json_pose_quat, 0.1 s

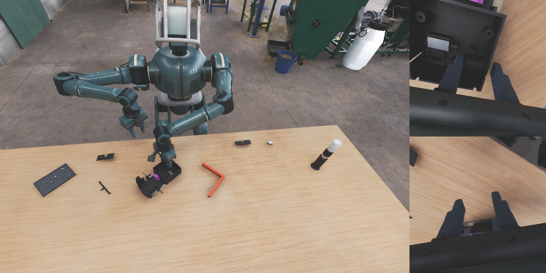R 339 -230 151, 0 0 -100, -64 77 0, 42. L 451 -109 38, 1 0 -100, -80 -61 0, 42. Base. Camera 1002 -57 863, -64 15 -75, 16 99 6
{"right": {"position": [0.339, -0.230, 0.151], "rotation": [0.001, -0.339, 0.941, 0.001], "gripper": 0.042}, "left": {"position": [0.451, -0.109, 0.038], "rotation": [0.001, -0.896, 0.444, -0.003], "gripper": 0.042}, "base": [0.000, 0.000, 0.000]}

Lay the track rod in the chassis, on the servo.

{"left": {"position": [0.451, -0.109, 0.046], "gripper": 0.052}}
